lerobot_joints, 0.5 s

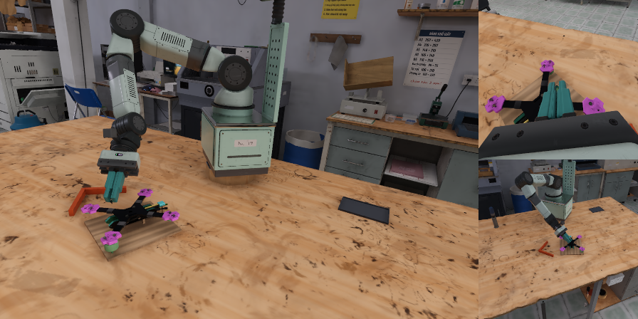R joints 14 69 40 121 -46 -25 142, 391 280 857, 19 80 -57, 98 -19 6, 6. Camera 286 953 1220, -29 -88 -37, -96 29 7
{"j1.pos": 14.4, "j2.pos": 68.8, "j3.pos": 39.8, "j4.pos": 121.3, "j5.pos": -46.2, "j6.pos": -24.8, "j7.pos": 142.3, "grip.pos": 6}

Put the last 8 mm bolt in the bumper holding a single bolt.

{"j1.pos": 20.2, "j2.pos": 70.3, "j3.pos": 38.8, "j4.pos": 121.9, "j5.pos": -45.3, "j6.pos": -28.6, "j7.pos": 144.7, "grip.pos": 0}
